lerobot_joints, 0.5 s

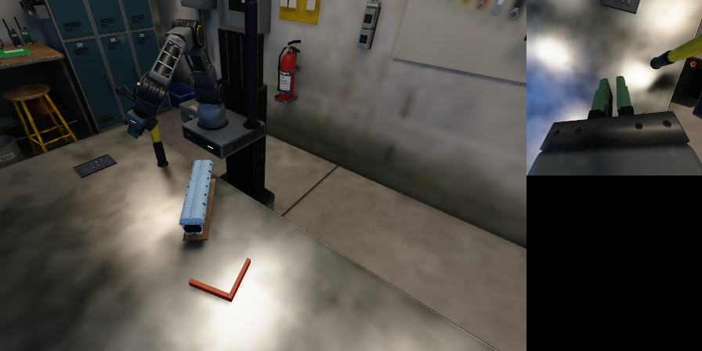R joints -32 23 90 -36 76 -71, 508 155 1018, 24 -54 -81, -91 -42 1, 11. Torso joints 430. Base. Camera 835 1017 1476, -60 -51 -62, -66 75 2
{"j1.pos": -32.3, "j2.pos": 22.7, "j3.pos": 90.4, "j4.pos": -36.5, "j5.pos": 76.4, "j6.pos": -71.0, "grip.pos": 12, "t1.pos": 430.0, "forward.pos": 0.0, "left.pos": 0.0, "turn_left.pos": 0.0}

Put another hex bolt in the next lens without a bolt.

{"j1.pos": -16.2, "j2.pos": 27.3, "j3.pos": 85.5, "j4.pos": -27.7, "j5.pos": 70.0, "j6.pos": -80.4, "grip.pos": 12, "t1.pos": 430.0, "forward.pos": 0.0, "left.pos": 0.0, "turn_left.pos": 0.0}
